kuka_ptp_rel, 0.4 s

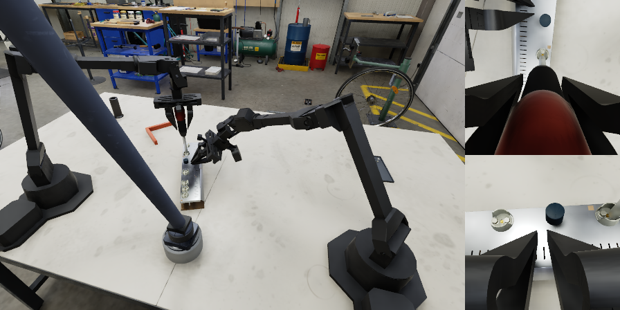R joints 57 38 79 52 48 93, 281 79 52, -26 66 -71, 93 38 1, 8. L joints 50 14 84 1 81 73, 334 137 158, -1 -3 -100, -40 92 -2, 35. Camera -310 -211 571, 77 20 -60, 26 -97 1

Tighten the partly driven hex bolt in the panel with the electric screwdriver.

L: PTP_REL {A1 0.00, A2 -0.25, A3 -0.44, A4 0.00, A5 0.59, A6 0.09}
L: GRIP(23.5)
